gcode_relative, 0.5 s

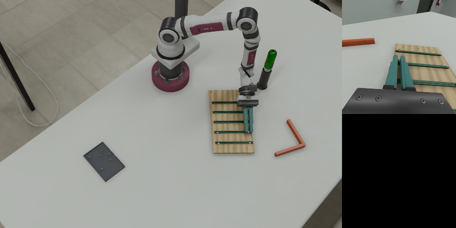R 433 17 32, 66 -65 -38, -70 -72 1, 6. Camera 769 -769 1345, -39 39 -83, 71 71 0

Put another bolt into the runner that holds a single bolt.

G91 G1 X0.0 Y-0.8 Z-3.7 A0.0 B0.0 C0.0 S0.1
